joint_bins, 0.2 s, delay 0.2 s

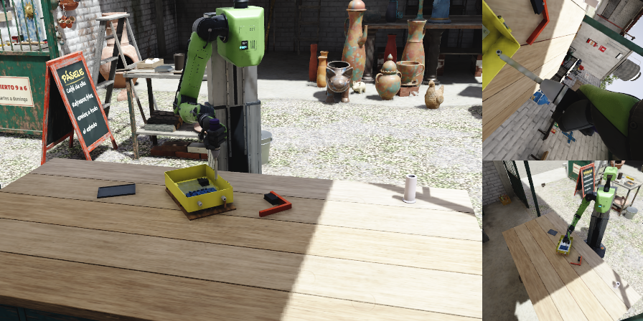R joints 4 22 100 -23 -69, 614 -339 1022, 74 -66 -10, 66 75 -10, 0, tips 36 63 103, 20 35 71, 5 34 70, -9 30 66. Torso joints 801. Base. Camera 2177 -756 1590, -88 30 -37, 34 94 -3

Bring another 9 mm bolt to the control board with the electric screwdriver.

128 126 121 136 126 0 128 128 128 128 128 128 128 128 128 128 128 128 128 128 128 128
